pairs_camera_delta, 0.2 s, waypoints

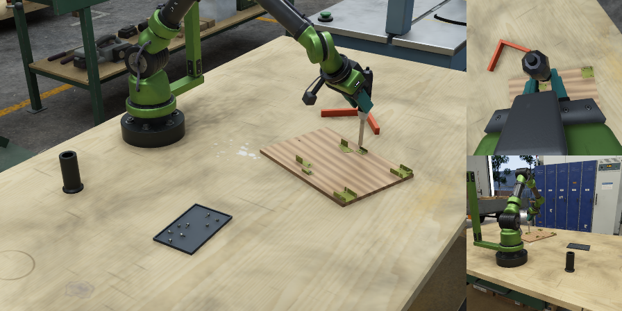R 305 -124 1466, 55 49 68, 56 39 -73, 28. Camera 1503, -2 -88 -48

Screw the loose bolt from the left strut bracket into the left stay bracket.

position x=+0 y=-1 z=+0 rotation rx=+0.0 ry=+0.0 rz=-0.1 grip=-28
